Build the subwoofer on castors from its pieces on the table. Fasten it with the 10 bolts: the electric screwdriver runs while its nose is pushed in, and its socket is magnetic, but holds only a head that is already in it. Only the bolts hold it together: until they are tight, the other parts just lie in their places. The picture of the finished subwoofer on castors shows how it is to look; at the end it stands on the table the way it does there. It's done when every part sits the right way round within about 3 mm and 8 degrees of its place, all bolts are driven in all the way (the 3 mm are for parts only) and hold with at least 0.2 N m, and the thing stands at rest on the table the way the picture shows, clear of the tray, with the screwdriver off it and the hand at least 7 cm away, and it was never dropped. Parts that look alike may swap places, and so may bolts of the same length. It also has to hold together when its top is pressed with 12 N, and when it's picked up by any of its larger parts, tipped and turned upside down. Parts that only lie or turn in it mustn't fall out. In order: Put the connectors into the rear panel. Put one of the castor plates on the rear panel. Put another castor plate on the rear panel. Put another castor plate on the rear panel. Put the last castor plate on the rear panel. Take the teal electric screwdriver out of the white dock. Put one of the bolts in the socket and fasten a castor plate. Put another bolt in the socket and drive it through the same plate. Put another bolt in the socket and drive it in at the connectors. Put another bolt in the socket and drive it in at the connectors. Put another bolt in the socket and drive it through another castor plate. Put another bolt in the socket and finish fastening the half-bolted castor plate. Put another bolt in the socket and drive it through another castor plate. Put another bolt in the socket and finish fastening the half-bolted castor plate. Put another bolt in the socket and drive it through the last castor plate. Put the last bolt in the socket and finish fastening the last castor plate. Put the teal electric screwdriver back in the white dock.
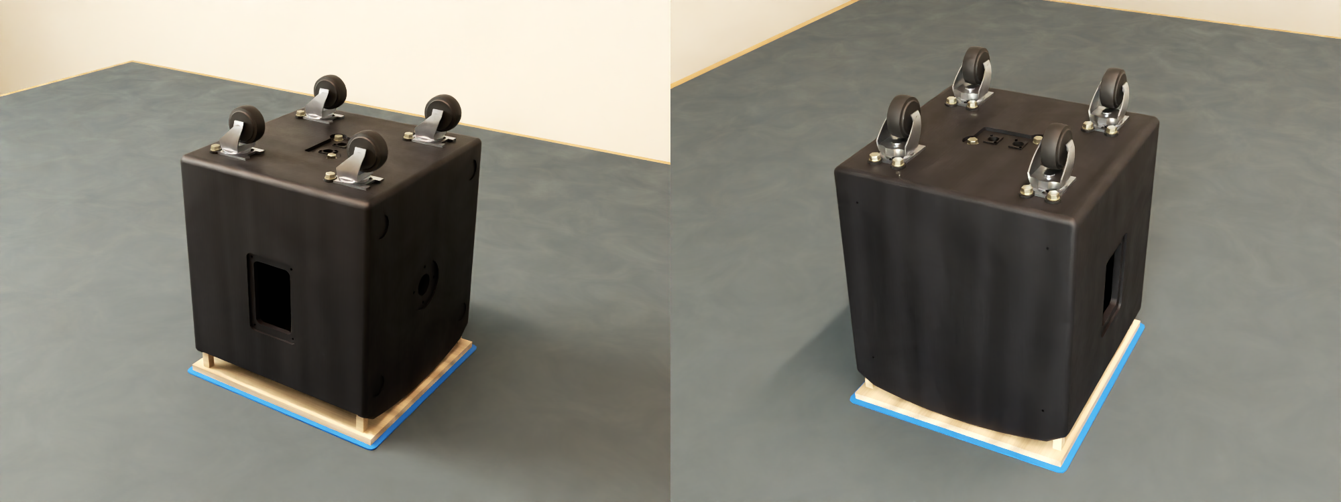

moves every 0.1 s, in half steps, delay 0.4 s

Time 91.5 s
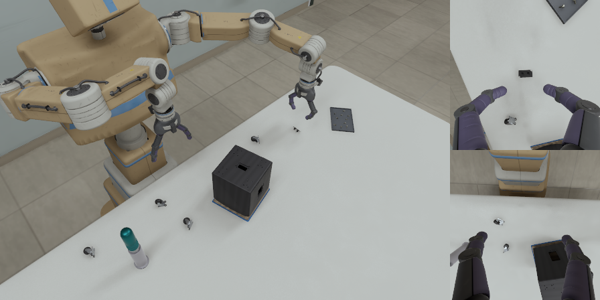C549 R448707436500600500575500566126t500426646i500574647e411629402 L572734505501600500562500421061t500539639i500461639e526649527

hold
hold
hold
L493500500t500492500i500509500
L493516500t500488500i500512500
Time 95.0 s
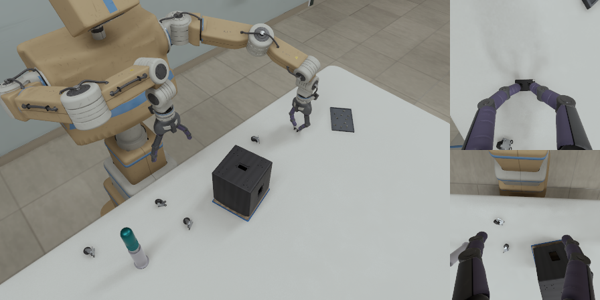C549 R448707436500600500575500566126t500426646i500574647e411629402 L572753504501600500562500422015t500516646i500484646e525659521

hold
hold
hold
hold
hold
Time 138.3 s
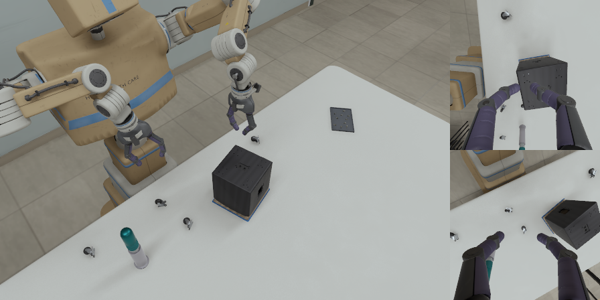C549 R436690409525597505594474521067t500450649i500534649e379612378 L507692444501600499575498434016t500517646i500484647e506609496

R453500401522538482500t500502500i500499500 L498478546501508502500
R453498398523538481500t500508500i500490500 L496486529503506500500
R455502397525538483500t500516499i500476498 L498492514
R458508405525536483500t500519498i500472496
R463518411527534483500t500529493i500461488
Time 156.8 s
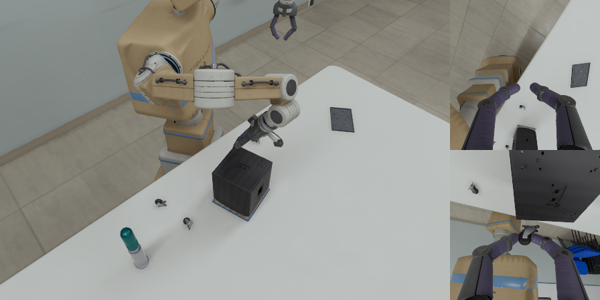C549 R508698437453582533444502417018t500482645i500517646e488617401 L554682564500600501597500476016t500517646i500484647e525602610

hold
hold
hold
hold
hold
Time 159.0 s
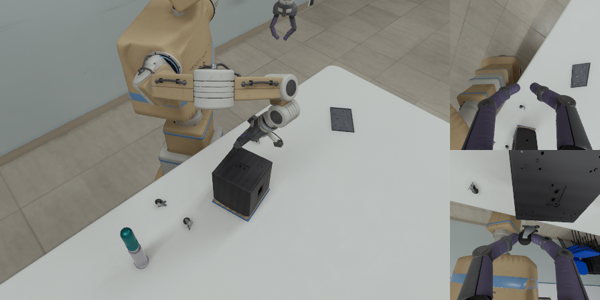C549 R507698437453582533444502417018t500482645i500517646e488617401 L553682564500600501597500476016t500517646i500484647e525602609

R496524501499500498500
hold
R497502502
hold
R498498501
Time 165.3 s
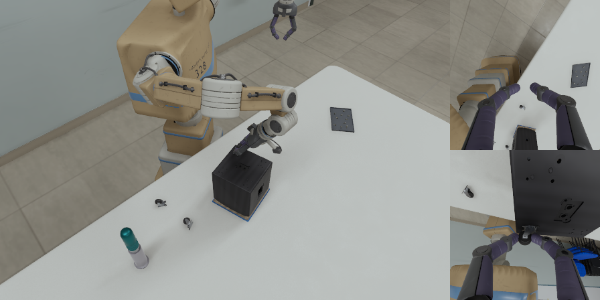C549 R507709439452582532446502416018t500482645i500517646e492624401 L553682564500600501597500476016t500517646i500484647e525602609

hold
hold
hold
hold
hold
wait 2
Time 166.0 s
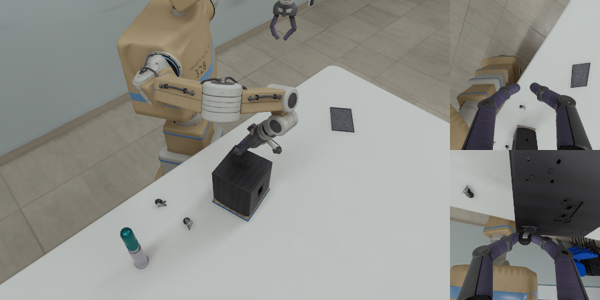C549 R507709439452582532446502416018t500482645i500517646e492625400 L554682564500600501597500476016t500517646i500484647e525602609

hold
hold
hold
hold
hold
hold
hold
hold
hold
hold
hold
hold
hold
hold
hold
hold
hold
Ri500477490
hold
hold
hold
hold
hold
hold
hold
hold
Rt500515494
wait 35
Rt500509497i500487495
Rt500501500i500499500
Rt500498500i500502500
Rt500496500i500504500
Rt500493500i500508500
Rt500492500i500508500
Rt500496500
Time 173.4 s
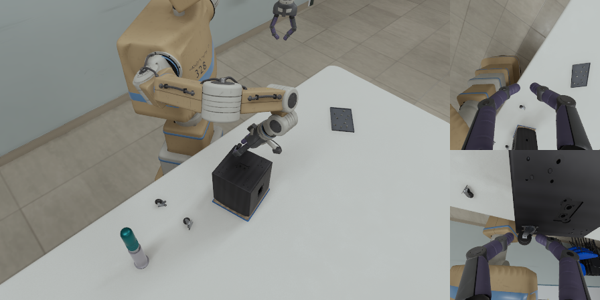C549 R507709439452582532446502416037t500473646i500526646e492625400 L553682564500600501597500476016t500517646i500484647e525602609

R504448495496504501500 L557560473506538467500t500503500i500497500
R505440494488512501500e488456518 L561566469509540464500
R507442493479524498500 L560566468511540463500t500503500i500497500
R510456490468540496500e476462504 L561564469512538462500
R514468488461552493500 L563566471517538461500t500503500i500497500e544554447
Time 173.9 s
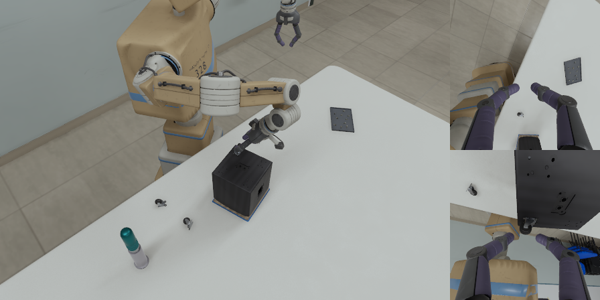C549 R509702438453582532446501416037t500473646i500526646e491622401 L562690561514599502591488460019t500518646i500482647e528604607

R515474487460556491500e474470501 L563566471520538462500
R515474487463560489500e471466503 L564570473522536462500t500503500i500497500e542574444
R516472489465562488500 L565570474522534462500e539588448
R515472487467562484500 L563570475525534463500t500503500i500496500e534600452
R515472487470562482500e476480500 L564570473528532463500e528610456
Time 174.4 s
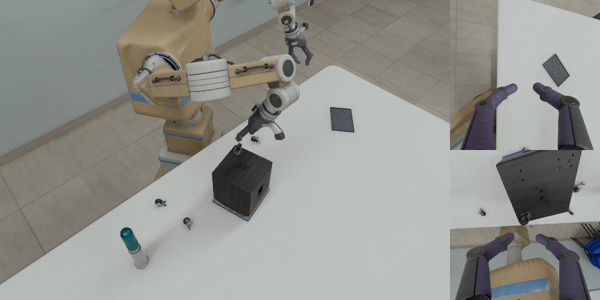C549 R513691435465591523422486440037t500473646i500526646e485612402 L580707553545589505565472429027t500522646i500479647e538613595

R512474486475558481500e475474506 L564570473530530462500t500503500i500496500e519618460
R510478490481552484500 L564570473532528463500e508618465
R509482491485542486500 L559566476534526464500t500503500i500497500e498606470
R505486494490530490500 L551556479530522469500e491588470
R502492496495518493500 L542544483523516474500e489570471
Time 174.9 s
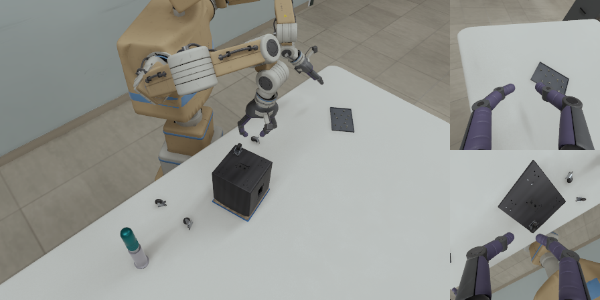C549 R519685430488599508401488495037t500473646i500526646e477605401 L598726545571570507532477408035t500526646i500474647e547636581

R500494500498508497500 L528530488516512481500e491550480
L517516493511508488500
hold
R497498502 L501498502500502497500
hold
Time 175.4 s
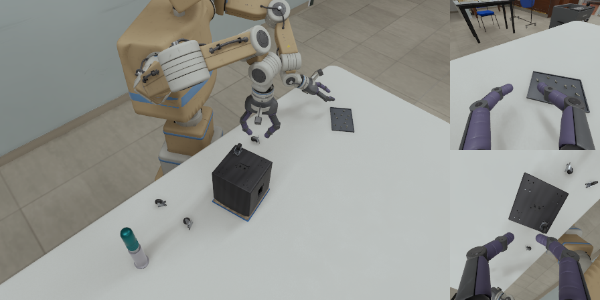C549 R521682428499600501403499525037t500473646i500526646e472602401 L613740539587548508511497401041t500529646i500471647e547661573

hold
L498496501
B497498500
B492493500
B486488501
B480483501
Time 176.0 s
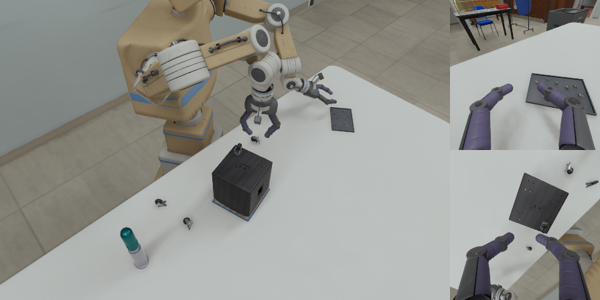C549 R521682428499600500403499525037t500473646i500526646e472602401 L615742538589545507508501400042t500529646i500471647e546664571

B474478501
B468473501
B463468502
B458464502
B456463502
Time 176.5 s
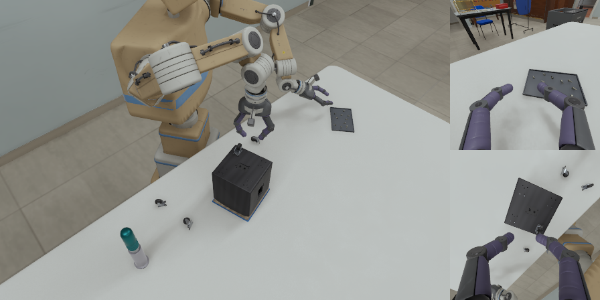C549 R515682425499600500403499525037t500473646i500526646e466602398 L608742536589545507508500400042t500529646i500471647e539664568

B452460502
B450457502
B448456502
B447455502
B449457502
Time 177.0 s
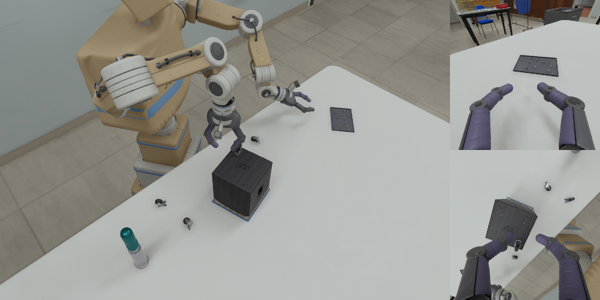C549 R492682413499600500403499525037t500473646i500526646e443602387 L585742525589545508509500400042t500529646i500471647e516664557

B448456502
B450457502
B454460502
B457463502
B460466502
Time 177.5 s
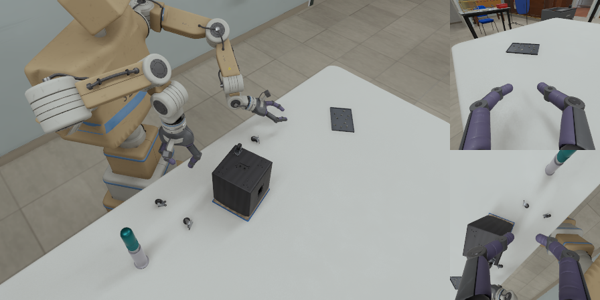C549 R461682398499600500403499524037t500473646i500526646e413602371 L553742510589544509509500400042t500529646i500471647e484664541

B465470502
B470475501
B476480501
B482485501
B488490501
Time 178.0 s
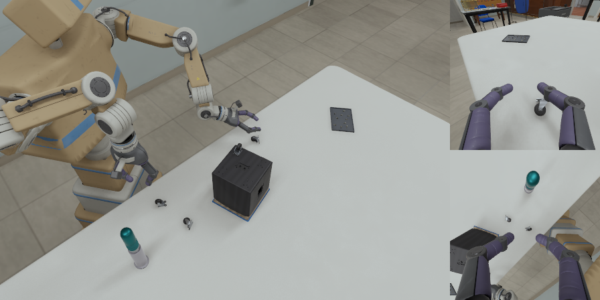C549 R434682384499600500403499523037t500473646i500526646e386602356 L525742496589545509510501401042t500529646i500471647e455664527

B495495500
hold
hold
hold
hold
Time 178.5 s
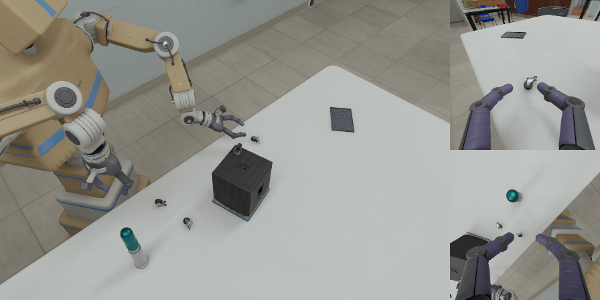C549 R421682377499600500403499523037t500473646i500526646e373602350 L511742490589545510510501401042t500529646i500471647e441664520

hold
hold
hold
hold
hold
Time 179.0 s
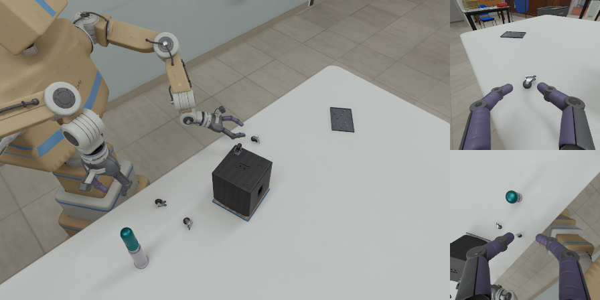C549 R420682377499600500403499523037t500473646i500526646e372602349 L511742490589545509510500401042t500529646i500471647e441664520

hold
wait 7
L497506500
L496524498499502498500e494524499
L504538499
L519540503e489540498
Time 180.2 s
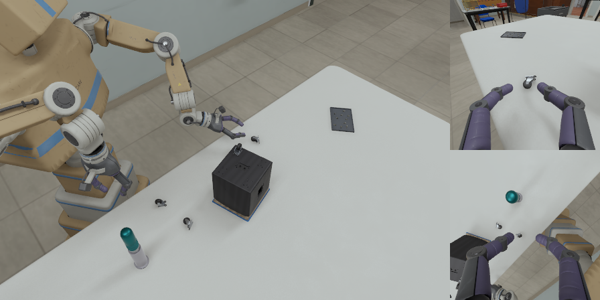C549 R420682377499600500403499523037t500473646i500526646e372602349 L511742490589545509510500401042t500529646i500471647e441664520

L528532502497502500500
L528522502e489530498
L522508500
L510500503
L501498502500502500500
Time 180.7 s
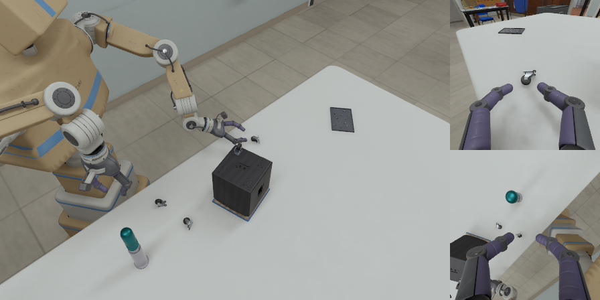C549 R420682377499600500403499523037t500473646i500526646e372602349 L514750490589544509510500401042t500529646i500471647e439671519

hold
hold
hold
hold
hold
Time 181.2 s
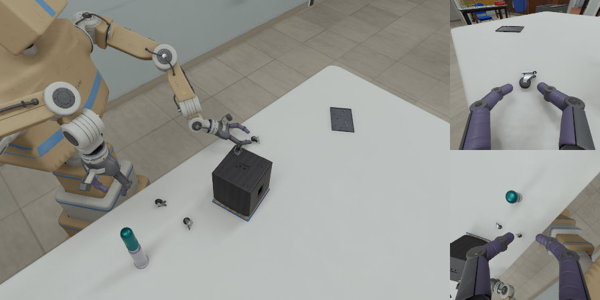C549 R420682377499600500403499523037t500473646i500526646e372602349 L518752489589544508509499400042t500529646i500471647e438675519

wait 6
L504500502
L510504503e492520496
L515508504
L518508505500498500500
L517506503e486526488
L514506502
L510502503
L501500502
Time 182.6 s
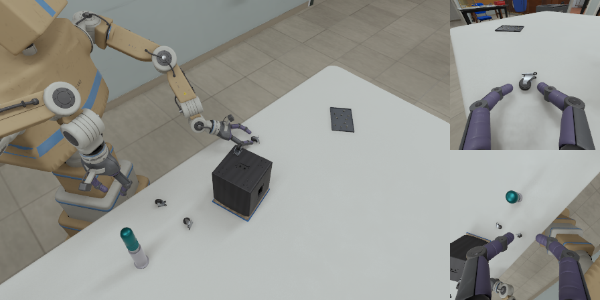C549 R420682377499600500403499523037t500473646i500526646e372602349 L520754490589544508509500400042t500529646i500471647e437677518

hold
Lt500497500i500503500
Lt500495500i500506500
Lt500495500
Lt500495500i500506500
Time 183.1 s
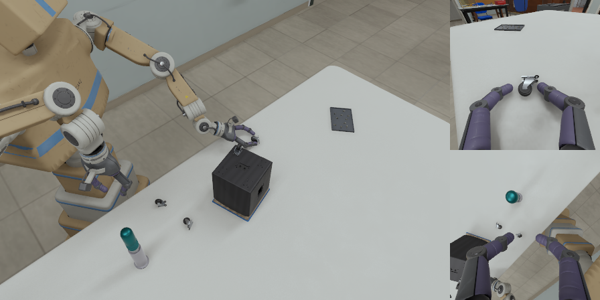C549 R420682377499600500403499523037t500473646i500526646e372602349 L524756490589544509510500400042t500529646i500471647e434681516

Lt500495500i500506500
Lt500495500i500506500
Lt500495500i500506500
Lt500495500i500506500
Lt500496498i500507497
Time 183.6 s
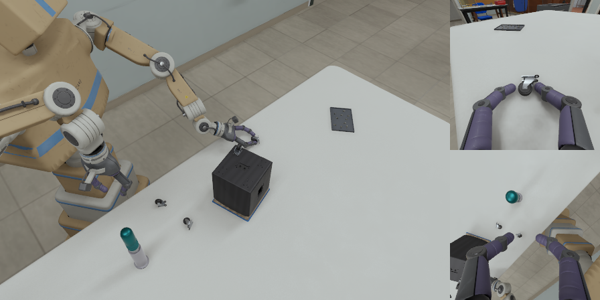C549 R420682377499600500403499523037t500473646i500526646e372602349 L524756490589544508510500400030t500524646i500477647e434681516

Lt500490496i500516493
Lt500484493i500524488
Li500524489
Lt500483493
hold
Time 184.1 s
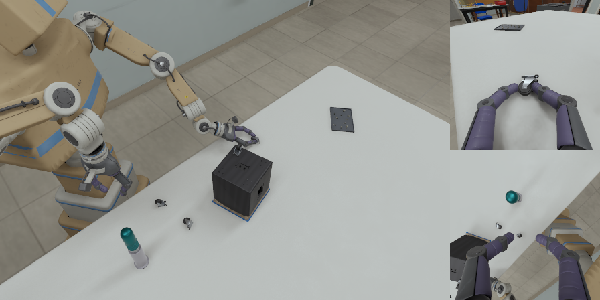C549 R420682377499600500403499523037t500473646i500526646e372602349 L524756490589544508510500400021t500519647i500482648e434681516

hold
hold
hold
Li500523490
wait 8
L497490502
L497476502
L493466505498500501500
L482460510496500508500
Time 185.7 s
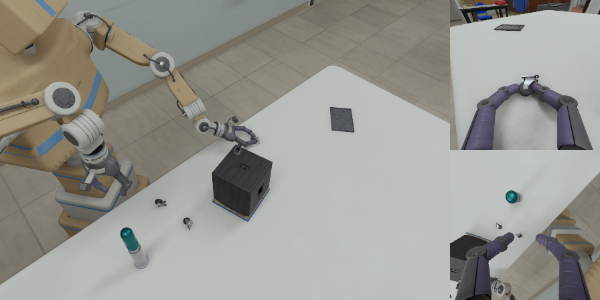C549 R420682377499600500403499523037t500473646i500526646e372602349 L524756490589544508510500400018t500519646i500484646e434681516

L466456514487500516500
L442450521479500529500e527434598
L423446529473500538500
L415442532470500545500
L415442532472498547500
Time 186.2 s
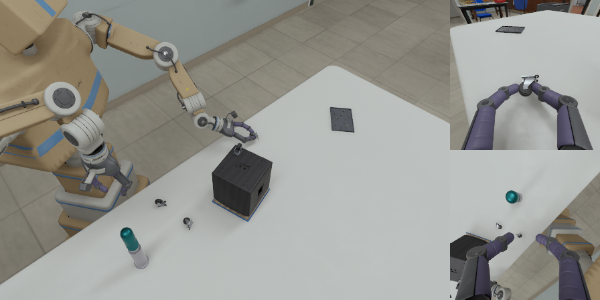C549 R420682377499600500403499523037t500473646i500526646e372602349 L521749491588547507509498400018t500519646i500484646e438675521

L415440532474494547500
L418442533476494549500
L418444533477492550500
L418446533478492549500
L415444532479492551500
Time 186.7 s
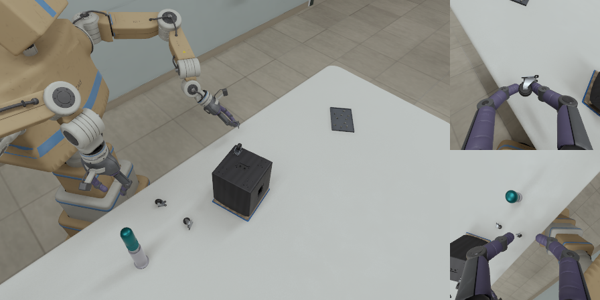C549 R420681377499600500403499523037t500473646i500526646e372602349 L500737497566575492515477404018t500518646i500484646e441658549

L416444530482492551500
L414444531485490555500e479464532
L412444532487490555500e479456527
L412444532489490554500i500522491e479450522
L413446529489492554500t500483493e478450518
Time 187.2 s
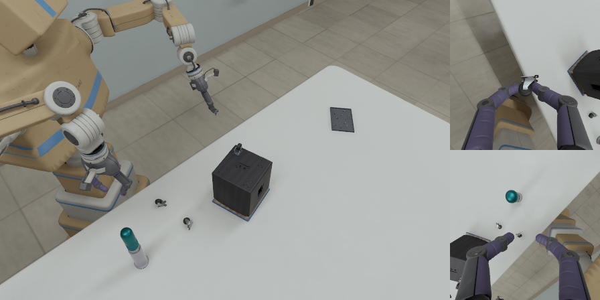C549 R420682377499600500403499523037t500473646i500526646e372602349 L478723505532592478533467411018t500518646i500484646e434648566

L413448529492492555500e479454512
L416450527493492553500e483458507
L425454525496492549500i500523490e488464501
L438460524498494543500
L457472515499496530500e498484494
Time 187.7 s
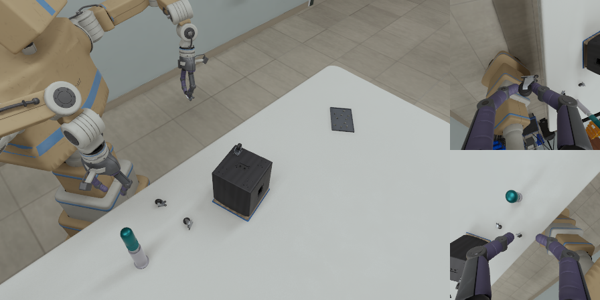C549 R420682377499600500403499523037t500473646i500526646e372601349 L454710513490594468553477418018t500518646i500483646e427637575

L470480509499498520500
hold
L493496500501500504500
hold
hold
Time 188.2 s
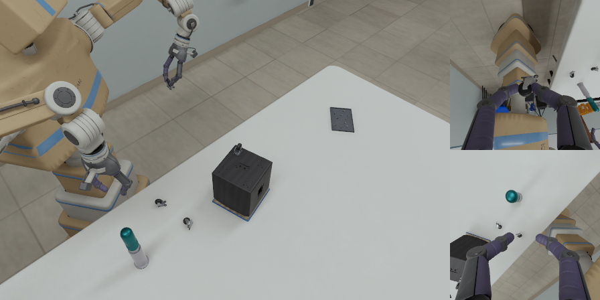C549 R420682377499600500403499523037t500473646i500526646e372602349 L438700518461585463563495422018t500518646i500483646e423629578

hold
L497496500 B500501497
B502503491
B503506483
B505510474
B506513465
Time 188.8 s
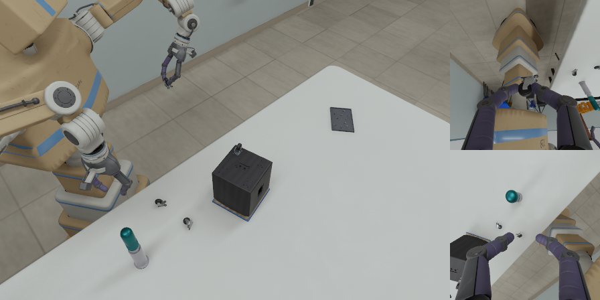C549 R420682377499600500403499523037t500473646i500526646e372602349 L437700518459583463563497422018t500518646i500483646e423629577

B508515458
B509517451
B510520444
B512523437
B514525431
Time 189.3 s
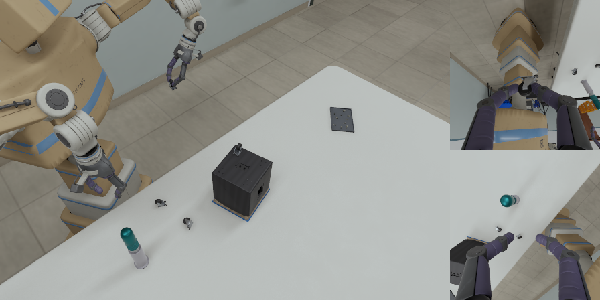C549 R416682375499600500405499530037t500473646i500526646e366602351 L444700515456583467557497418018t500518646i500483646e434629575

B515526426
B515528422
B516529419
B517530416
B517529416
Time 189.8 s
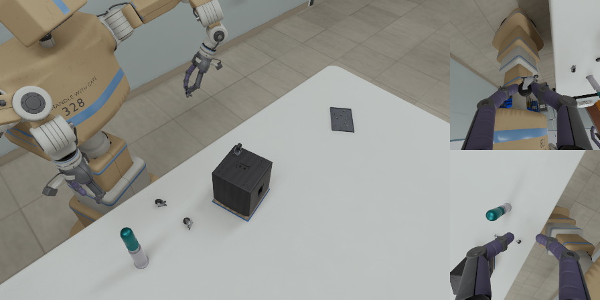C549 R405681372500600500413499549037t500473646i500526646e351602359 L461700503450583477538497408018t500518646i500483646e464629563

B517530413
B517530415
B516530417
B516530417
B515527422
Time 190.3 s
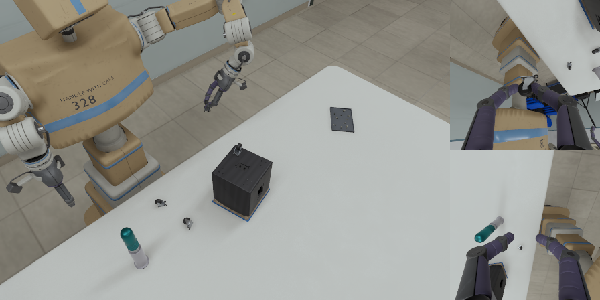C549 R388681372500600500432499573037t500473646i500526646e332602375 L480700480445583492509497400018t500518646i500483646e501629537

B515527424
B514526429
B513524433
B512521440
B510519447
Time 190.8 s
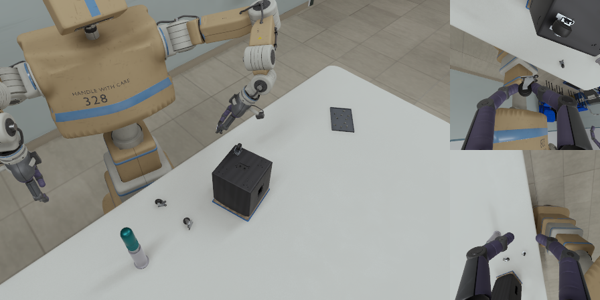C549 R371681377500600500457499590037t500473646i500526646e319602397 L492700452445583509479497402018t500518646i500483646e528629500

B509517454
B507514462
B506511470
B504508478
B502505486
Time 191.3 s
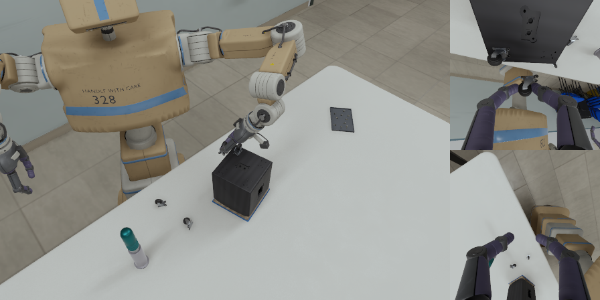C549 R360681384500600501479499598037t500473646i500526646e313602415 L494700429449583522456497410018t500518646i500483646e541629467

hold
hold
hold
Li500523491
hold
